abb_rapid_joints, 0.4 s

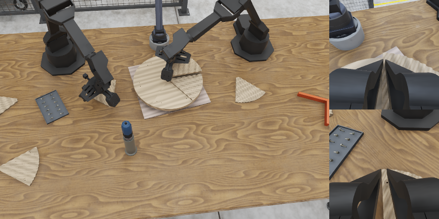R joints 37 20 111 -10 89 -12, 289 -343 799, -39 -51 -76, -80 61 0, 9. L joints 65 38 72 28 103 -141, 151 63 832, -63 28 -72, 41 91 0, 3. Camera 1031 -111 1744, -54 8 -84, 11 99 2
T_ROB_R: MoveAbsJ [37.0,19.9,110.7,-10.2,88.6,-11.9], vmax, fine, tool0;
T_ROB_R: g_MoveTo 9.2;
T_ROB_L: MoveAbsJ [64.7,38.3,72.5,27.6,103.4,-141.2], vmax, fine, tool0;
T_ROB_L: g_MoveTo 3.2;

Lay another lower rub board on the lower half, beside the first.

T_ROB_L: MoveAbsJ [65.1,38.5,72.5,27.1,103.7,-141.8], vmax, fine, tool0;
T_ROB_L: g_MoveTo 0.0;
